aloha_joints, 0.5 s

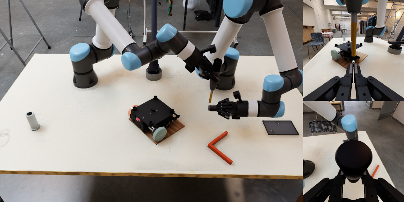R joints 43 22 93 160 62 -25, 431 261 311, 14 77 -63, 98 -18 0, 33. L joints -32 19 122 63 42 9, 436 287 130, -17 -98 -14, -99 17 0, 2. Camera 1334 13 937, -76 -2 -65, -2 100 0
[-0.555, 0.331, 2.124, 1.092, 0.740, 0.156, 0.02, 0.748, 0.382, 1.628, 2.794, 1.082, -0.445, 0.38]

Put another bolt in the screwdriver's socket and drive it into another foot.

[-0.555, 0.331, 2.124, 1.092, 0.740, 0.157, 0.00, 0.746, 0.390, 1.636, 2.809, 1.080, -0.446, 0.27]
